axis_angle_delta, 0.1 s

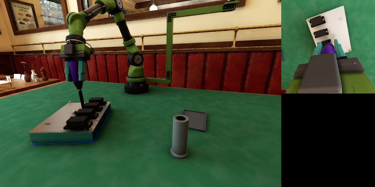R 459 -29 183, 32 10 -94, 28 -96 -1, 41. Camera 831 410 283, -86 -40 -31, -40 91 -4

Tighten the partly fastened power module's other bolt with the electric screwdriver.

position: 0.0 0.0 -0.2; rotation: -0.22 -0.98 0.02 0.2; gripper: 0.1
